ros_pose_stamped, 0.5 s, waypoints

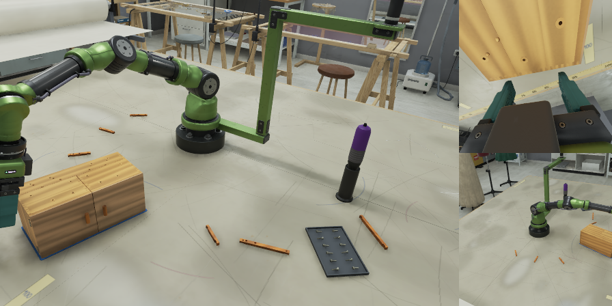R 638 -38 872, 26 -8 -96, 29 96 0, 77. Camera 879 607 1348, -75 -42 -51, -52 85 6
pose: {position: {x: 0.6383, y: -0.0377, z: 0.8722}, orientation: {x: 0.147, y: 0.980, z: -0.021, w: 0.136}}
gripper: {position: 0.0770}

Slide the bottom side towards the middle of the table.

pose: {position: {x: 0.6397, y: -0.0364, z: 0.8395}, orientation: {x: 0.136, y: 0.981, z: -0.019, w: 0.139}}
